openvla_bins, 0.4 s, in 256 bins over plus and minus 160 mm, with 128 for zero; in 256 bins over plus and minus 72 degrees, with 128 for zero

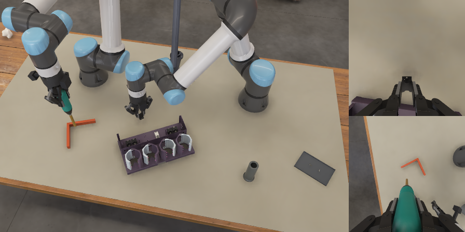R -413 -67 1177, 2 59 81, 27 -78 56, 36. L -160 -17 1478, -1 59 81, 87 -39 30, 20. Camera 2011, 0 -59 -81

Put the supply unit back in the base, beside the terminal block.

128 128 128 128 128 128 79 142 138 66 128 134 136 31
